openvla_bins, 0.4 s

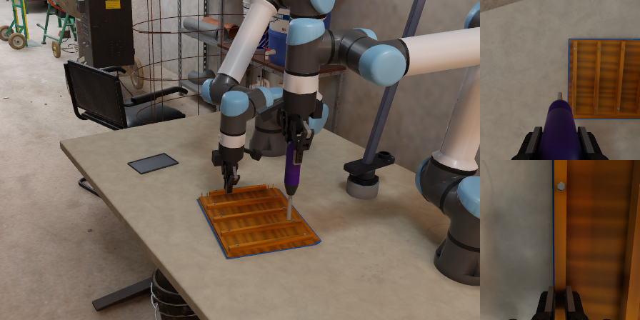R -35 76 1581, -7 86 51, 31 51 -80, 9. L 126 -21 1205, -4 90 43, -32 -42 85, 36. Camera 1547, 4 -90 -43

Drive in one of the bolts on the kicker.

129 127 128 128 127 131 0 128 128 128 128 128 128 78
